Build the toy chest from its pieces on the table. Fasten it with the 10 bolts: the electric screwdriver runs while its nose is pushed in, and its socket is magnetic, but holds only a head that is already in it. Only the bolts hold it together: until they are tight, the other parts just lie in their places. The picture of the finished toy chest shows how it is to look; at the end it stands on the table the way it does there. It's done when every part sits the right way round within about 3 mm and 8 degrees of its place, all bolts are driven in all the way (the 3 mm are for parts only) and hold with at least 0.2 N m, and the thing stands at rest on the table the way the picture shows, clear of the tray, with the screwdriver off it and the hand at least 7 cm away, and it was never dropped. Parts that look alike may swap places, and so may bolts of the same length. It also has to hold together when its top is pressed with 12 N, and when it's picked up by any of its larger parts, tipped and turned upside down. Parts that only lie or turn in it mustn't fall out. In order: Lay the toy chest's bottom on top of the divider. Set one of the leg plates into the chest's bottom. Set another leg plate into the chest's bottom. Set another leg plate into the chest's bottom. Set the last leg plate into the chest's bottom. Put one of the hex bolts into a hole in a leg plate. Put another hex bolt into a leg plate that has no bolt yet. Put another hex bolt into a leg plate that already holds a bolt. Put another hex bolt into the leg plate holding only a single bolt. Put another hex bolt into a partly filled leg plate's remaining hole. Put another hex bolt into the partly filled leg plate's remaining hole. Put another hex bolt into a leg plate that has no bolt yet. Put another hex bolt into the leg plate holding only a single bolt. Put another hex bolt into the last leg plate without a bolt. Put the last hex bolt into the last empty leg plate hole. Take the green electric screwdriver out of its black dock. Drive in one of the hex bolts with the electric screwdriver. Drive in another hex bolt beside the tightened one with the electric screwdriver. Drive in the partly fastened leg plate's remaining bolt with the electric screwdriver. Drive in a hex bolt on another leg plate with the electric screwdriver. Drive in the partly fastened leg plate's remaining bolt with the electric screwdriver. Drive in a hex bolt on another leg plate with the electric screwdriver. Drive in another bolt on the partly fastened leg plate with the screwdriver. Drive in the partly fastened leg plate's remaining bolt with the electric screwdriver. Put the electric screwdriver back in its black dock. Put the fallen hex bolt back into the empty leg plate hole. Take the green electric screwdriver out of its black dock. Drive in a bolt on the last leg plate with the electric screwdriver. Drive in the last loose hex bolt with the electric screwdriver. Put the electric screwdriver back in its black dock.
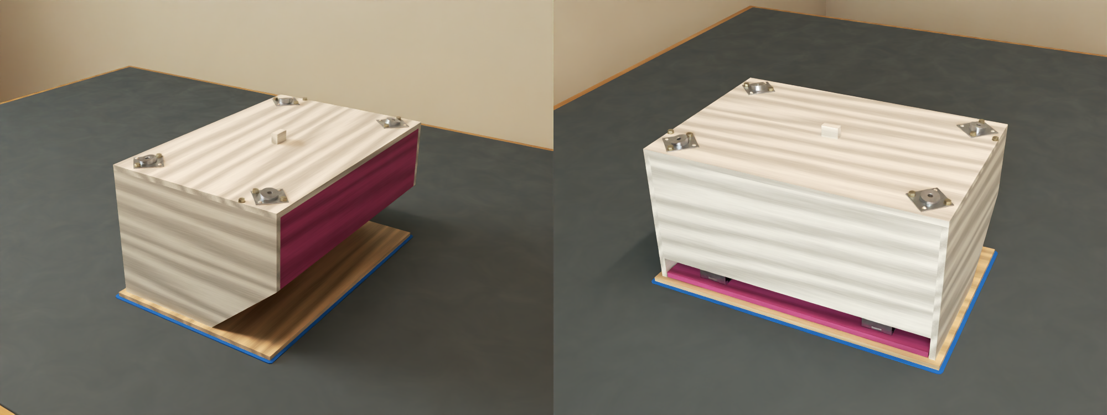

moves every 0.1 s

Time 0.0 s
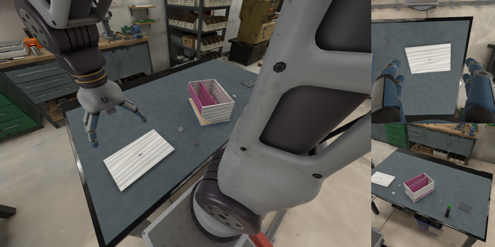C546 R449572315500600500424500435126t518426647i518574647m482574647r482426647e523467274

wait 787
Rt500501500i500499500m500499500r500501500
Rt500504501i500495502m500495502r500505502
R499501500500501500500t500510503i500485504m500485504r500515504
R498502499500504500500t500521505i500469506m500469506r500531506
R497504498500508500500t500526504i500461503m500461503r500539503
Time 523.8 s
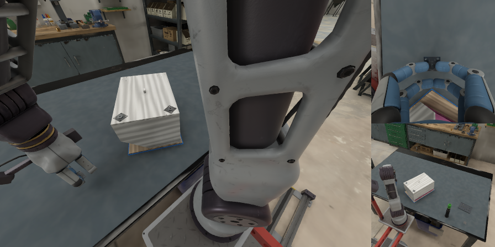C545 R427585292500600499419500559011t518485631i518512631m482506630r482494630e502467278

R489475542500522500500
R493477543500522499500
R495478545501521499500
R497479545501521500500
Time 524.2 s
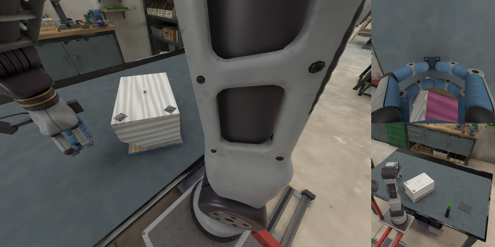C545 R424576310500600499441501581011t518485631i518512631m482506630r482494630e502467282

R499479545501521500500
R502480545500521500500
R503480545500521500500
R506480544500520500500
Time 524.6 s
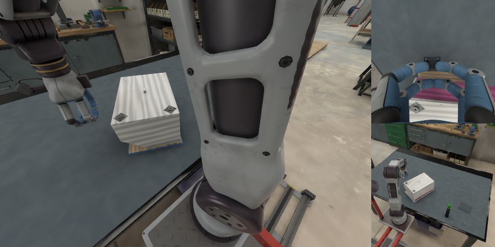C545 R425567328499600498467501594011t518485631i518512631m482506630r482494630e501468287

R508480544500520499500
R509481545500520499500
R510483545501521499500
R513485545501521500500
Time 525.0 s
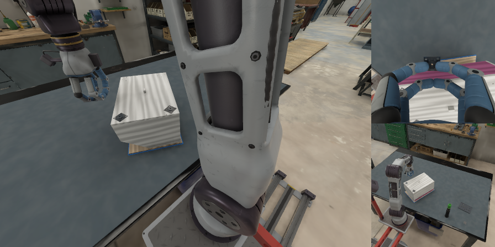C545 R429559346500600498495502600011t518485631i518512631m482506630r482494630e500469292

R516485545500521500500
R519486544500521500500
R522488543500521499500
R524491542501522500500
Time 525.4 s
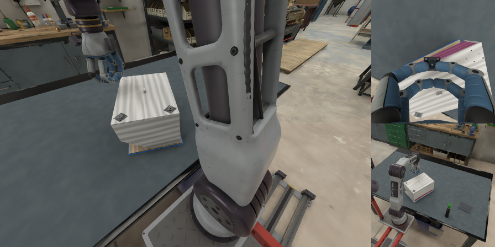C545 R436554363499600498524502597011t518485631i518512631m482506630r482494630e501470299

R524497539500521500500
R523503533500518500500
R519509526500514499500
R513511517501510499500
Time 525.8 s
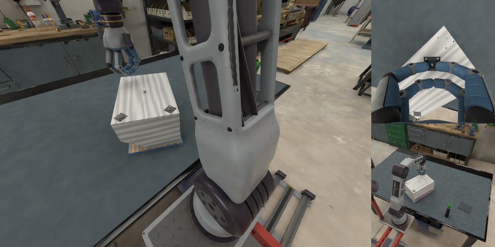C545 R446554377499600498548503588011t518485631i518512631m482506630r482494630e502472305

R507511509501506500500
R503507504
R500504502500500500500
Ri500493497
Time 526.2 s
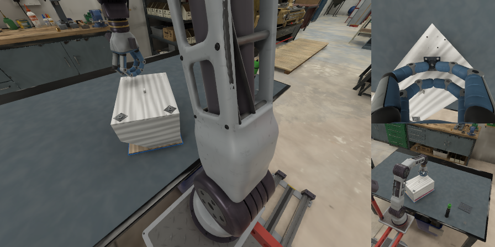C545 R447557380499600498553502585011t518485631i518512631m482506630r482494630e502472306

hold
hold
hold
Rt500505497
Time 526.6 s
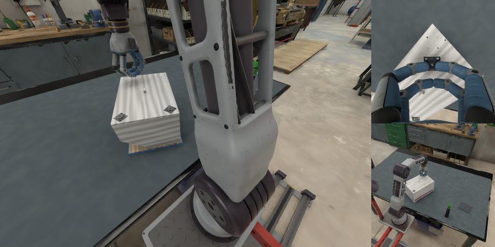C545 R447558380499600498552502585011t518485631i518512631m482506630r482494630e501472306

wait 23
Ri500493496
hold
hold
hold
hold
hold
hold
hold
hold
hold
hold
hold
hold
hold
hold
hold
hold
hold
Rt500505498
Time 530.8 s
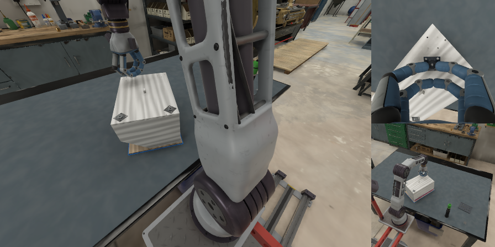C545 R447558380499600498552502585011t518485631i518512631m482506630r482494630e501472306

hold
hold
hold
hold
hold
hold
Rt500505497
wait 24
Ri500494497
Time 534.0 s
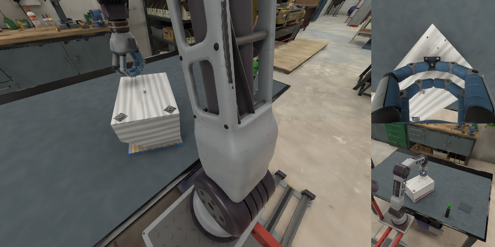C545 R447558380499600498552502585010t518486632i518512631m482506630r482494630e501472306

hold
hold
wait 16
R499501501
R496502502499500499500
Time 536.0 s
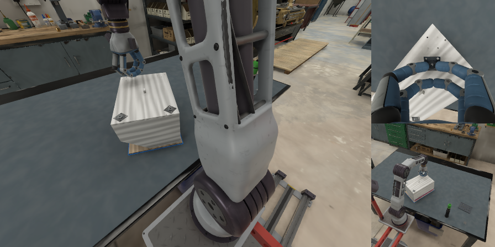C545 R447558380499600498552502585010t518486632i518512631m482506630r482494630e501472306

R492504505498500498500
R489505508497500497500
R487506509497500497500t500505496
R486506509497500498500
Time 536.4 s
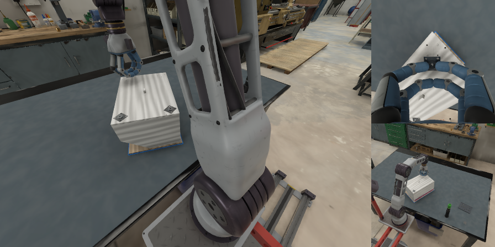C545 R443559382502600495552503585010t518486631i518512631m482506630r482494630e497476312

R488507508498501498500
R491508506
R495507503499500499500t500504498
R498506501
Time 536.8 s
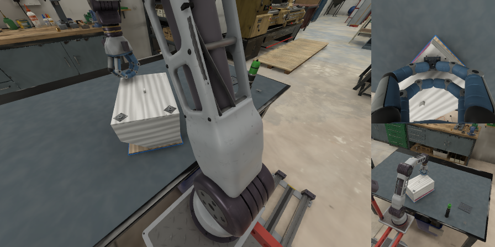C545 R440562385504600492553504585010t518486631i518513632m482506630r482494630e493479316

R500505500i500493496
hold
hold
R500501500
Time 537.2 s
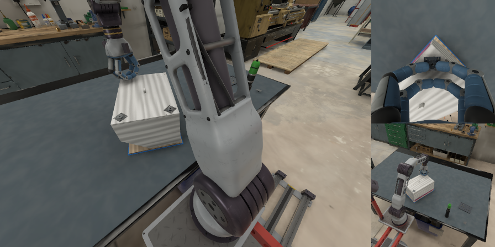C545 R440563385504600492553505585010t518486631i518513632m482506630r482494630e492479317

hold
hold
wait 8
Ri500492496
hold
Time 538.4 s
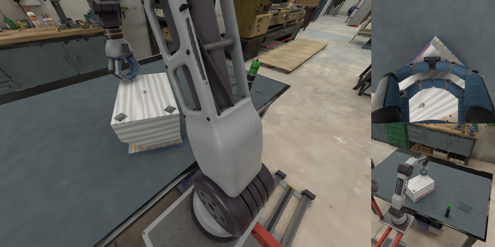C545 R440564385504600492553505585010t518486631i518512632m482506630r482494630e492479317

hold
hold
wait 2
Rt500504498
hold
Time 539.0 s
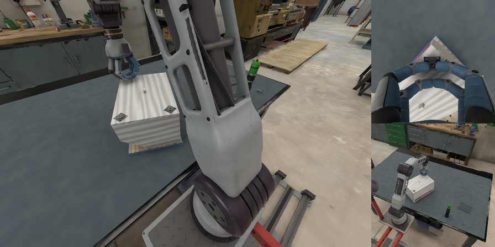C545 R440564385504600492553505585010t518486631i518512632m482506630r482494630e492479317

hold
Ri500493495
hold
hold
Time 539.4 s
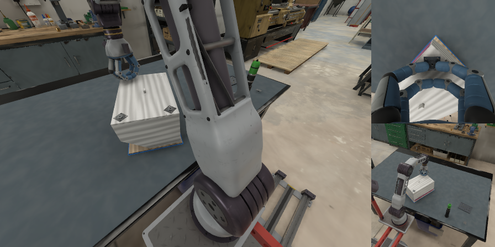C545 R440564385504600492553505585010t518485631i518512631m482506630r482494630e492479317

Ri500493496
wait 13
Rt500505497
Ri500494497
hold
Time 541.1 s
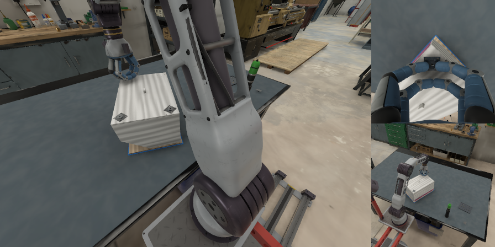C545 R440564385504600492553505585011t518485631i518512631m482506630r482494630e492479317

hold
hold
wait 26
Ri500494498
hold
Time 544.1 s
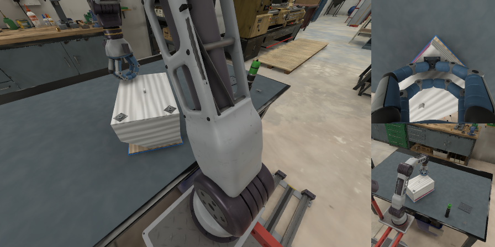C545 R440564385504600492553505585010t518486631i518512631m482506630r482494630e492479317

Ri500494497
hold
Ri500493496
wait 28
R500501500
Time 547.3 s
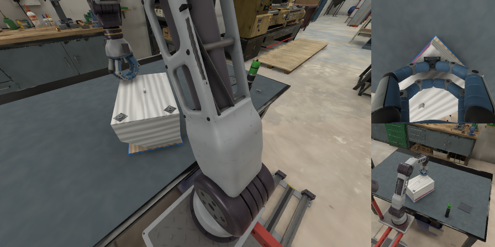C545 R440564385504600492553505585010t518486631i518512632m482506630r482494630e492479317

R500503500
R500504500
hold
hold
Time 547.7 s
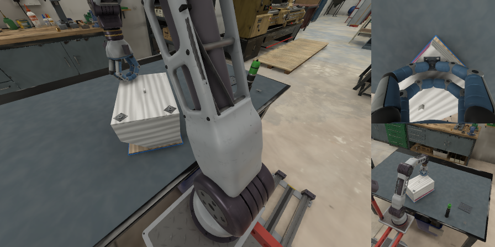C545 R440565385504600492553505585010t518485631i518512631m482506630r482494630e492479317

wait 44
Rt500504498i500495498r500503499
Rt500502499i500498499m500499499r500501499
Rt500499500i500501500m500501500r500499500
hold
Rt500498500m500501500r500499500
Ri500502500m500501500r500499500
Rt500497500i500504500m500507500r500493500
Rt500495499i500507499m500511500r500489500
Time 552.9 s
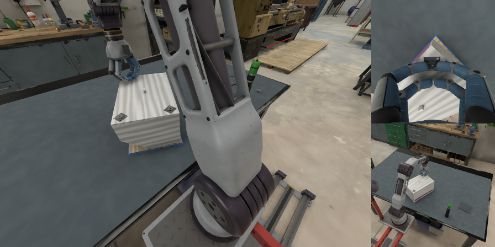C545 R440565385504600492553505585017t518482631i518515631m482511630r482489630e492479317

Ri500506500m500511501r500489501
Rt500498500i500504500
Rr500497500
Rt500501500
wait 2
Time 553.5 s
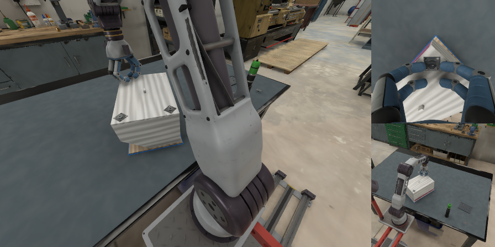C545 R440565385504600492553505585024t518480631i518520631m482520631r482480630e492479317

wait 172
R500499500
R500498500
R501495500
R501492500
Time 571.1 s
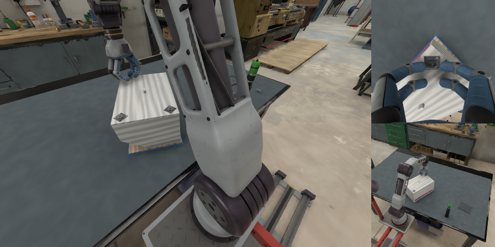C545 R440563385504600492553505585024t518480631i518520631m482520631r482480630e492479317

R506490501
R513489503500501500500
R524487504500503500500
R535486505500504500500
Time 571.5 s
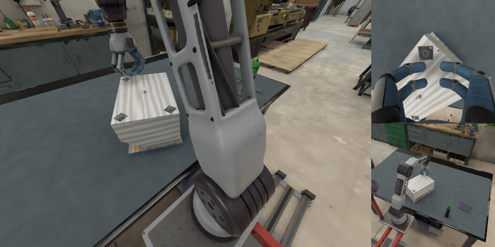C545 R447559386504600492555505584024t518480631i518520631m482520631r482480630e495477315

R544486505500504500500
R550487507500504500500
R552488507500504500500t500499500m500501500r500499500
R554489508501503500500
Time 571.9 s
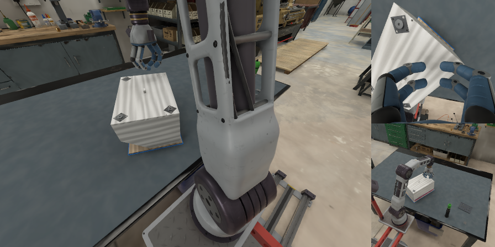C545 R466554388503600492559505580024t518480631i518520631m482520631r482480630e505473311

R555489508501503499500
R555489507500504499500
R553489506500504500500i500501500r500499500
R553490506500504500500
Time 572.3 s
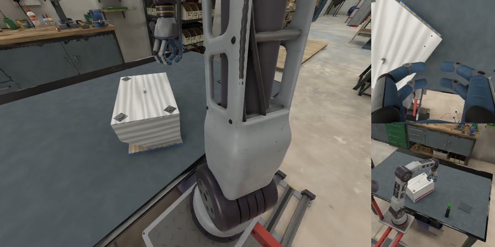C545 R488549390502600493563504577025t518479631i518520631m482521631r482479630e514470307

R554490507500503499500
R554491508500503499500
R553491508501503500500i500501500m500501500
R553492508501504500500
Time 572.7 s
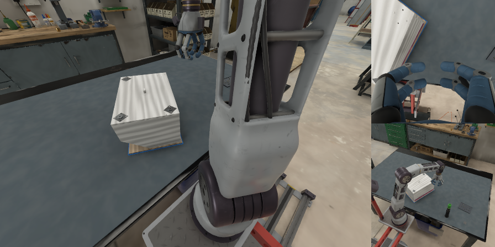C545 R510546393501600493567504574026t518479631i518521631m482521631r482479631e520469305

R554492508500504499500
R554492508500504499500
R554492508500503499500t500499500r500499500
R554492507500503499500
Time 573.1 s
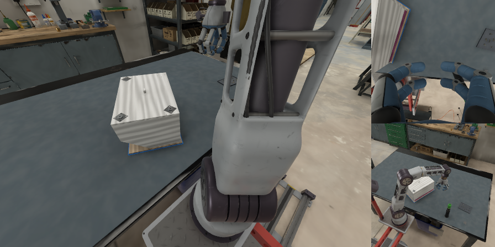C545 R532542396501600493570504571027t518479631i518522631m482522631r482478631e525470306

R554493507500503499500
R554493507500504500500
R553493507500504500500i500501500m500501500
R553494507500504500500
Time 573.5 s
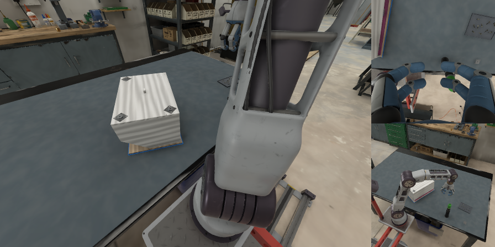C545 R554539398501600493574504567028t518478631i518522631m482522631r482478631e532471310

R553495506501503499500
R554497507501503499500
R554497507500504499500t500499500r500499500
R553498507500504500500
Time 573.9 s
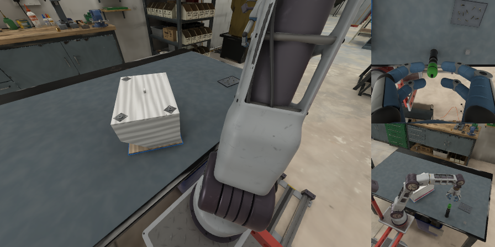C545 R575538400501600493577504563029t518478631i518523631m482522631r482478631e540474316

R551499506500504500500
R547500505500503499500
R540503505500503499500
R530503504
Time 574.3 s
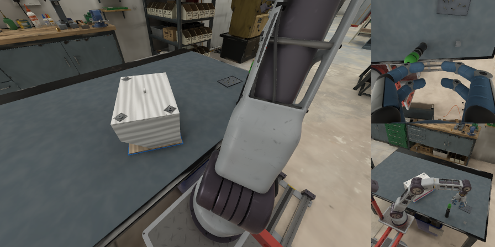C545 R593538402500600494580504560029t518477631i518523631m482522631r482477631e549479322

R519504503
R510503502501501500500
R505503501
hold
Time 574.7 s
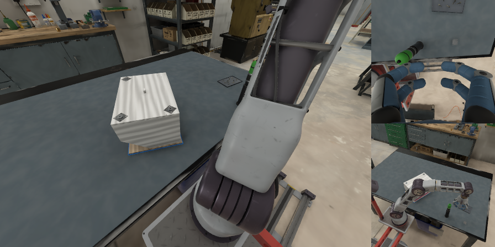C545 R597539403500600494581503559029t518477631i518523631m482522631r482477631e552481324

hold
hold
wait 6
B500497500
B500487500
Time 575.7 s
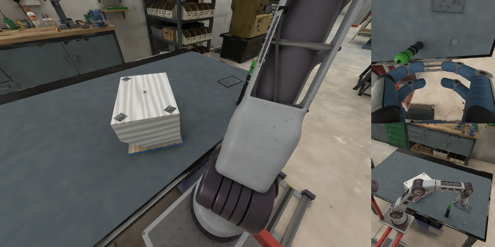C545 R597539403500600494581503559029t518477631i518523631m482522631r482477631e552481324

B500471500
B500455500
B500445500
B500445500
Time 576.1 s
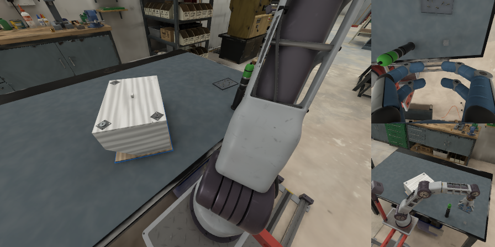C547 R598543404500600494580503561029t518477631i518523631m482522631r482477631e554484325

B500452500
B500466500
B500483500
hold
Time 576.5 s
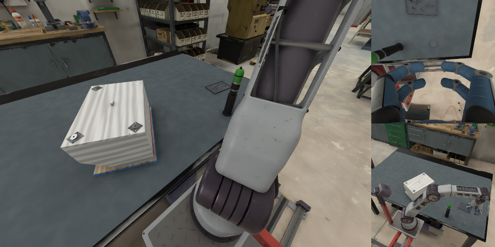C546 R597541406500600494579503561029t518477631i518523631m482522631r482477631e553483326

hold
hold
hold
hold
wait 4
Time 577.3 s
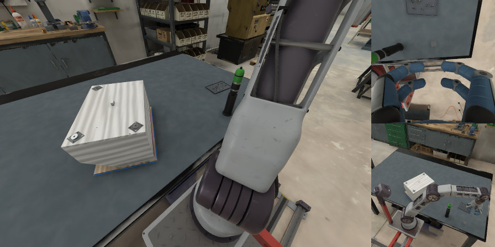C546 R596541406500600494579503561029t518477631i518523631m482522631r482477631e553483326

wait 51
R500502500
R500506500
R500514499
R500523499
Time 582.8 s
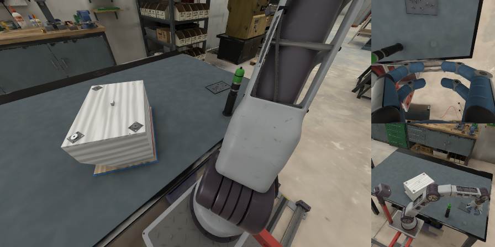C546 R596544405500600494579503561029t518477631i518523631m482522631r482477631e553483325

R500533499
R500540500
R500546500
R500548500
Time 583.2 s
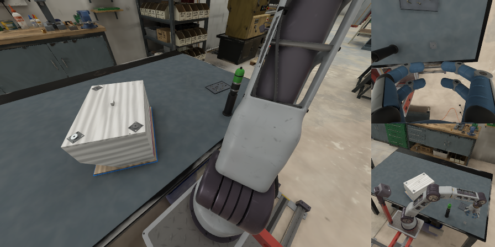C546 R596559405500600494579503561029t518477631i518523631m482522631r482477631e553483326

R499550500
R498550500
R498550501
R499548500
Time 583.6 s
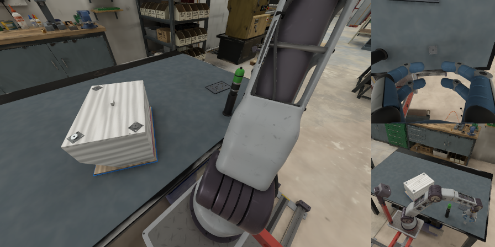C546 R596579405500600494579503561029t518477631i518523631m482522631r482477631e555486330

R501545500
R501538499
R501529500
R500520500
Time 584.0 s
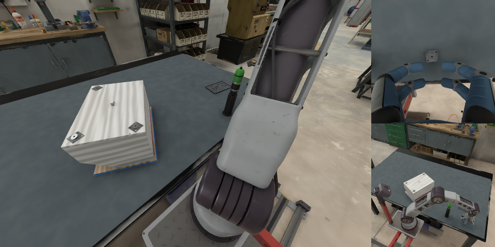C546 R596595405500600494579503561029t518477631i518523631m482522631r482477631e557490334

R501512500
R500507500
hold
hold
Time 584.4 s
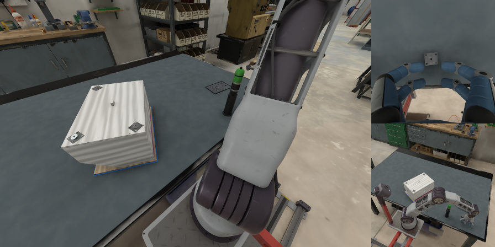C546 R596598405500600494579503561029t518477631i518523631m482522631r482477631e558491335

hold
hold
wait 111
R501503500
R501506500500499500500
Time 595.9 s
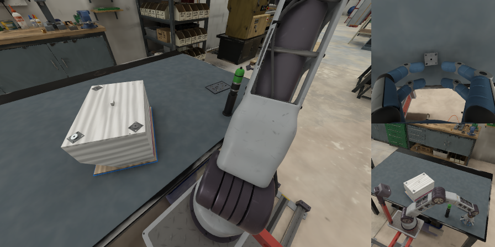C546 R596599406500600494579503561029t518477631i518523631m482522631r482477631e558491335

R501509500
R501511500
R501511499
R501510499500499500500
